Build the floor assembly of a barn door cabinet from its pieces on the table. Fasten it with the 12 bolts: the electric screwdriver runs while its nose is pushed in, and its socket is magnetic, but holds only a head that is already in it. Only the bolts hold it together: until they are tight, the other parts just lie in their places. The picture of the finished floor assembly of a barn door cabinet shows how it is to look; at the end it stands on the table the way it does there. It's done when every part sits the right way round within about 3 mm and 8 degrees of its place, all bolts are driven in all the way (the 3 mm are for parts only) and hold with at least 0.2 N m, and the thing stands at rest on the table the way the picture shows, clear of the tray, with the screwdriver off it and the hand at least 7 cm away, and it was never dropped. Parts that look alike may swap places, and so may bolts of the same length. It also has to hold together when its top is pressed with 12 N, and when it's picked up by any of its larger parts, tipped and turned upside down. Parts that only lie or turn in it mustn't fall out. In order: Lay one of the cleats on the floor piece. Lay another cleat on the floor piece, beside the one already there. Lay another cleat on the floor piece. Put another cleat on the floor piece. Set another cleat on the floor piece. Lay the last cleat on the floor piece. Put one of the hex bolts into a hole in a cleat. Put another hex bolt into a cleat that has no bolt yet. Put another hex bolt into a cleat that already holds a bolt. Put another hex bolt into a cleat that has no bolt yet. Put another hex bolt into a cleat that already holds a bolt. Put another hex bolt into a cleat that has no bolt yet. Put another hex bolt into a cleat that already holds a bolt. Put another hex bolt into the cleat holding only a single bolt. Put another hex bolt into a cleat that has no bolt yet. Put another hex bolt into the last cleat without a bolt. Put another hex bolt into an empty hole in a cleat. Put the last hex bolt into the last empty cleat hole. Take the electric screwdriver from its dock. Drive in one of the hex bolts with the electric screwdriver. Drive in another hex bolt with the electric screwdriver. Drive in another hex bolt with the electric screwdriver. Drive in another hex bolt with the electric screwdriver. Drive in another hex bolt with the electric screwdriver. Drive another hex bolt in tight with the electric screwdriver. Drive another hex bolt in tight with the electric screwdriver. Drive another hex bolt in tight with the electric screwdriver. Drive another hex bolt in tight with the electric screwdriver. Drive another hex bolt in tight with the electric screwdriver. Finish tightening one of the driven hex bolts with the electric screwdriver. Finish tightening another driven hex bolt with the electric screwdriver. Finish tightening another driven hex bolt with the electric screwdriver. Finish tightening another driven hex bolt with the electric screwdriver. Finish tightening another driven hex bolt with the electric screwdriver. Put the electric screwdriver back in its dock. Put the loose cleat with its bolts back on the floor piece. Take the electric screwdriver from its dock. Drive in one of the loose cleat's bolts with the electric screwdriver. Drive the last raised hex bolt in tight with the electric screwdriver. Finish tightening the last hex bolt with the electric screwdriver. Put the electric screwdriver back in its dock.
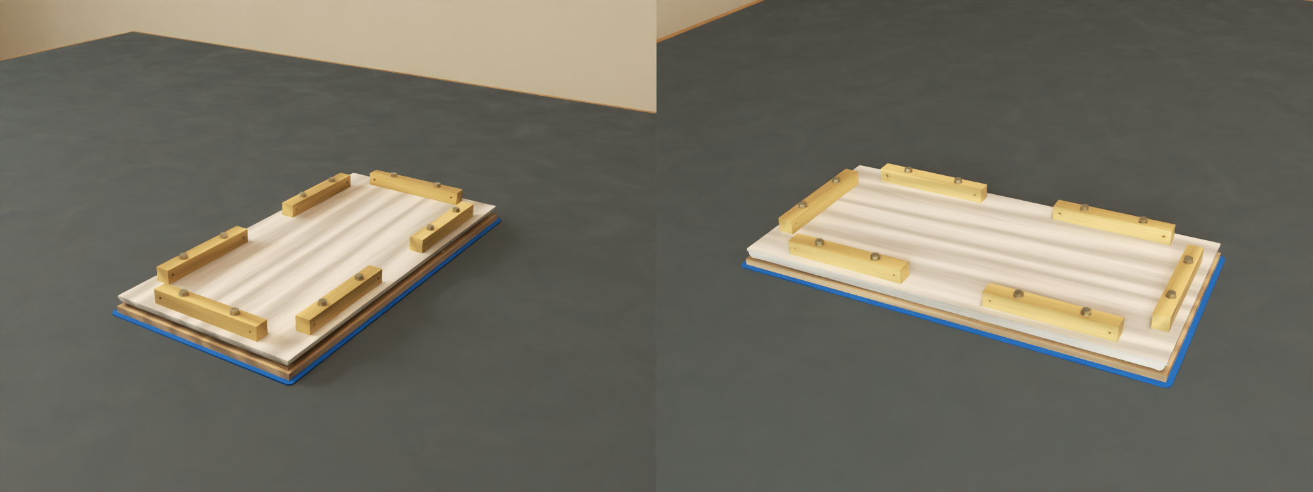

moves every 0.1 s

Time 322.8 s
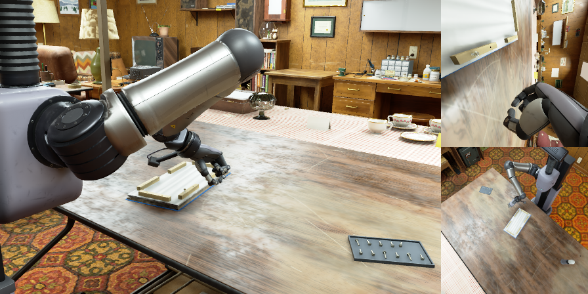C516 R502589490547584472554498584000t514530590i515549592m506536562r492534555e508508434

R561503468507519510500
R561504468508519509500e519516439
R562505467508519509500
R562505467508519508500
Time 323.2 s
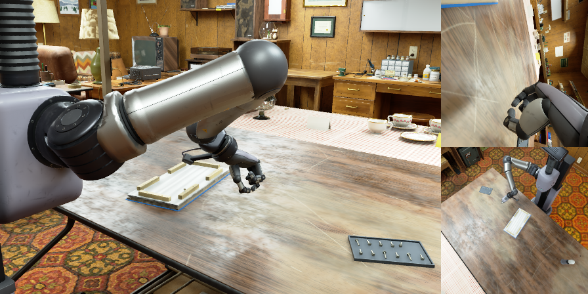C516 R521590480531590471571498571000t514530590i515549592m506536563r492534555e514512415

R562505467509518508500
R562504467509518507500
R562505468510518506500e502524455
R562505468510518506500
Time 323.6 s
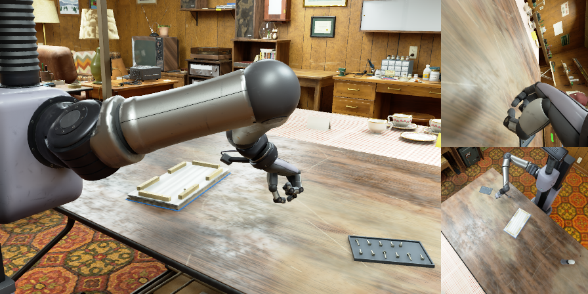C516 R540592470518595475583499555000t514530590i515549592m506536563r492534555e516519399

R562506469510518506500
R561506469510518505500
R560506469511519505500
R558506468512520504500
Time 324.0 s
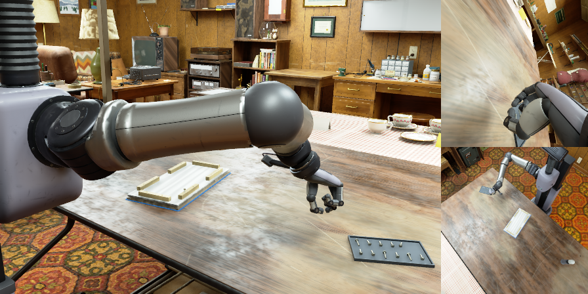C516 R559594461508598483593499538000t514530590i515549592m506536563r492534555e515525390

R557507468513520504500
R555507469513521503500
R552506471513521502500
R547506474514521501500
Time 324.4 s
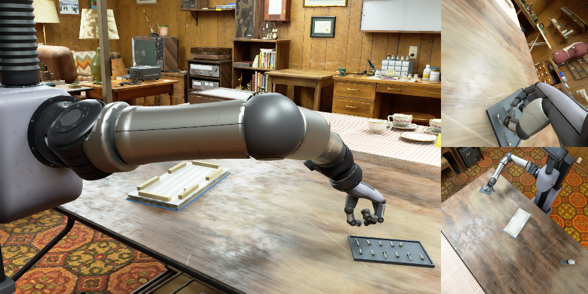C516 R576597452501600496599500516000t514530590i515549592m506536563r492534555e515528388

R542507477514521501500
R536507480514521500500
R529507483514521499500
R522507487513520499500
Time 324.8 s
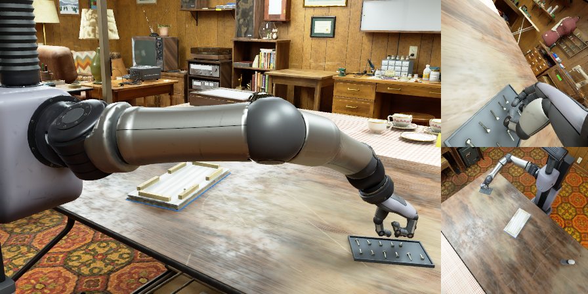C516 R589599445501599511600500494000t514530590i515549592m506536563r492534555e516529389

R515507490512518498500
R510505494509514498500
R506503496506510498500
hold
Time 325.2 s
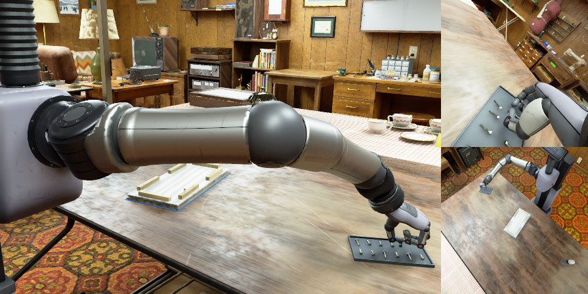C516 R593601443505597522597500477000t514530590i515549592m506536563r492534555e516531390

hold
hold
hold
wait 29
R498498500
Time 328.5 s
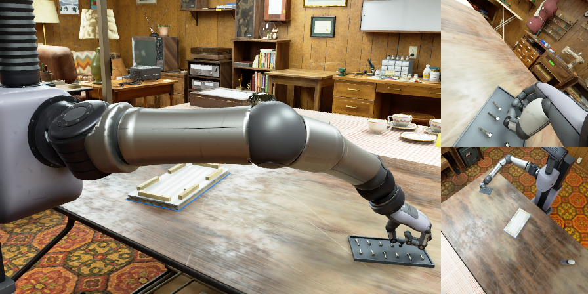C516 R593601443506597523597500475000t514530590i515549592m506536563r492534555e516531390

R495495501500498500500
R490491502500496500500
R480489504500493500500
R471489505500490500500
